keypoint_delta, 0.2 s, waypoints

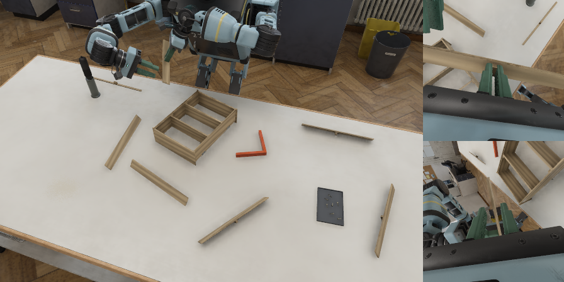R -245 796 1069, 86 50 8, -50 86 -8, 27. L -202 809 1180, -50 87 -6, -9 1 100, 7. Base. Camera 1107, -1 75 66, 100 2 0

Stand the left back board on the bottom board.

R482490523496509502496505483 L499503495504503493507505507 B500500500
